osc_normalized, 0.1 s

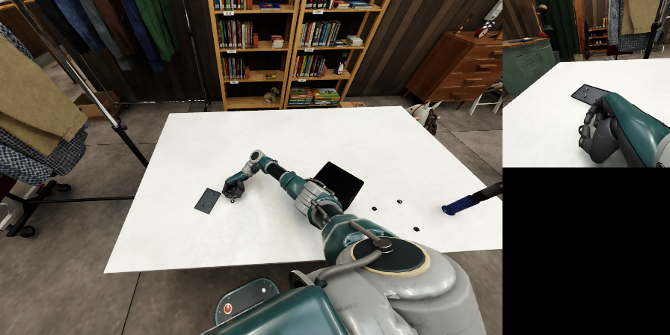R 489 -83 14, -57 36 -74, 47 88 6, 0, tips 17 37 106, 19 53 108, 7 44 69, -10 41 61, -22 39 56. Base. Head -22 52. Camera 123 -32 714, 57 -23 -79, -38 -93 0

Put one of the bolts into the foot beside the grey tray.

[0.003, -0.003, -0.001, 0.000, 0.000, 0.000, 1.00, 0.000, 0.000, 0.000, 0.000, 0.000, 0.000, 0.000, 0.000, 0.000, 0.000, 0.000, 0.000, 0.000, 0.000, 0.000, 0.000, 0.000, 0.000, 0.000, 0.000]
